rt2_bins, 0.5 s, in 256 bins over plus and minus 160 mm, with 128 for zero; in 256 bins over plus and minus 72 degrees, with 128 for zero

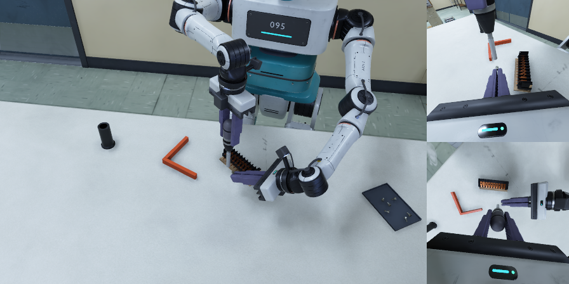R 560 -31 220, 0 -1 -100, 58 82 -1, 35. L 568 -2 69, -25 -82 -52, -95 30 -1, 3. Base. Camera 1307 172 961, -67 -23 -70, -32 95 0

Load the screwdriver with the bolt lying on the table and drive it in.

0 128 128 125 128 128 128 204 124 116 129 127 129 128 255 128 128 128
